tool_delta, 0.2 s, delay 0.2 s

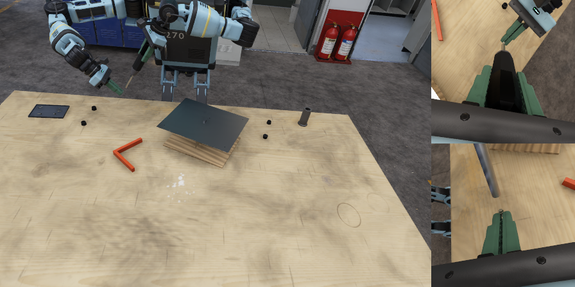R -351 695 1099, 71 70 1, 1 1 -100, 2. L -238 520 1101, -49 87 -1, -43 -23 87, 33. Base. Camera 837, 6 65 75, 100 -10 0

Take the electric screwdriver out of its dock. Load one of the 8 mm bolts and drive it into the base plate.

R500500500500500500498 L501502510500500500467 B500500500
